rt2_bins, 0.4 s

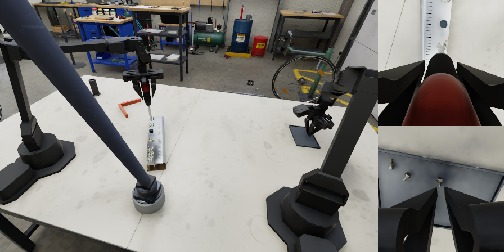R 479 -566 28, -1 3 -100, -94 -33 0, 8. L 322 131 193, 0 -3 -100, -39 92 -3, 35. Camera -310 -211 571, 77 20 -60, 26 -97 1

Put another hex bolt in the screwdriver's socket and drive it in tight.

0 128 128 124 128 128 124 223 128 128 128 128 128 128 164
